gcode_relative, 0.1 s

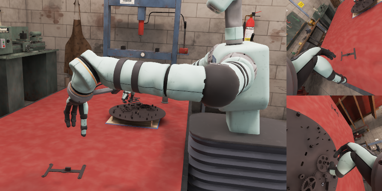R 527 -308 85, 16 -10 -98, 48 88 -1, 8, tips 15 25 90, 15 54 92, 5 36 62. L 500 430 217, 0 1 -100, -74 68 1, 68, tips 13 1 105, 20 -77 106, 6 -80 105. Base. Camera 209 1106 501, 16 -96 -25, -98 -17 5

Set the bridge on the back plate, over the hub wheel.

T1 G91 G1 X-5.1 Y3.2 Z10.9 A0.0 B0.0 C0.0 S8.4
T2 G91 G1 X6.5 Y-10.2 Z-11.9 A0.2 B-0.1 C4.4 S47.5
T2 M100 (thumb) 0.0 -3.1 0.4
T2 M100 (index) -0.1 5.1 0.2
T2 M100 (middle) 0.0 3.8 0.1
